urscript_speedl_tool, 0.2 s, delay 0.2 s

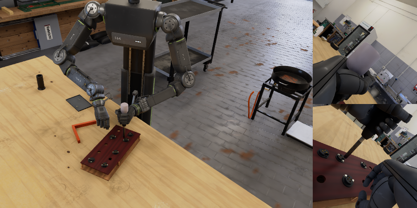R -181 946 1116, 8 97 -21, 42 -22 -88, 3, tips 14 28 91, 16 50 92, 6 37 62, -8 33 55, -18 33 50. L -137 818 1063, -94 -7 -34, -35 13 93, 0, tips 30 -55 85, 17 -31 59, 5 -29 59, -8 -26 55, -18 -25 53. Base. Camera 1787, 4 57 82, 100 -8 0

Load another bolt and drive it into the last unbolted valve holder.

speedl(in_tool([-0.006, -0.095, 0.000, 0.19, 0.15, -0.67]), a=5) # right
rq_move(246) # right
set_thumb([0.000, 0.000, 0.000]) # right
set_index([0.000, 0.000, 0.000]) # right
set_middle([0.000, 0.000, 0.000]) # right
set_ring([0.000, 0.000, 0.000]) # right
set_little([0.000, 0.000, 0.000]) # right
speedl(in_tool([0.024, 0.007, -0.053, 0.21, 0.09, -0.24]), a=5) # left
rq_move(255) # left
set_thumb([0.000, 0.000, 0.000]) # left
set_index([-0.001, 0.005, -0.005]) # left
set_middle([0.000, 0.000, 0.000]) # left
set_ring([0.000, 0.000, 0.000]) # left
set_little([0.000, 0.000, 0.000]) # left
set_base([0.000, 0.000, 0.00])
